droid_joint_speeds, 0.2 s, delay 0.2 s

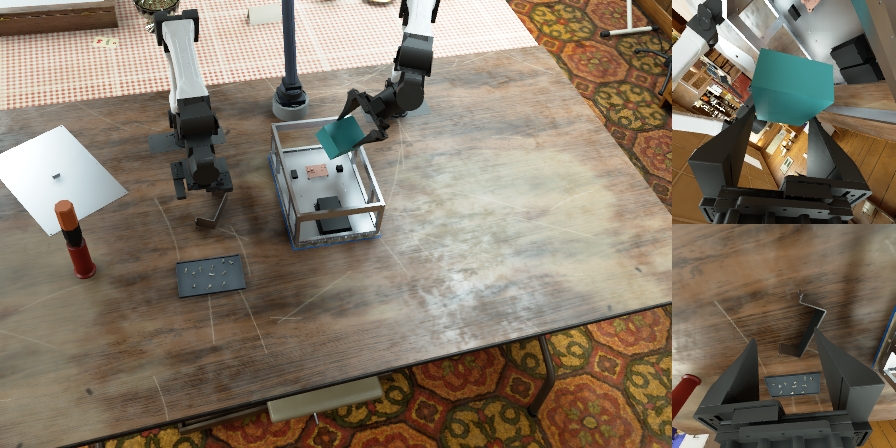R joints 0 2 111 67 90 0, 294 -300 844, -1 0 -100, 0 100 0, 75. L joints 25 5 89 57 42 -19, 330 47 978, -1 -81 -59, 84 31 -45, 70. Camera 1401 -410 2071, -58 25 -78, 29 95 9

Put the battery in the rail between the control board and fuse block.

[0.00, 0.00, 0.00, 0.00, 0.00, 0.00, 0.00, 0.31, 0.11, 0.21, -0.21, 0.32, -0.48, 0.16]
